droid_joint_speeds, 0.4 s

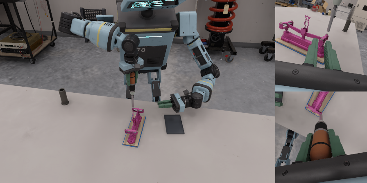R joints 147 30 -112 108 -67 77 43, 456 -116 261, 0 1 -100, 46 -89 -1, 30. L joints 51 33 -43 95 129 -47 92, 474 36 111, 8 -100 0, -100 -8 1, 14. Torso joints 410. Base. Camera 1341 -170 861, -80 7 -60, 9 100 0

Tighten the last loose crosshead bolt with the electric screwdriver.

[-0.01, -0.01, -0.01, 0.01, -0.01, -0.01, 0.01, 1.00, 0.00, 0.00, 0.00, 0.00, 0.00, 0.00, 0.00, 0.87, 0.000, 0.000, 0.000, 0.000]
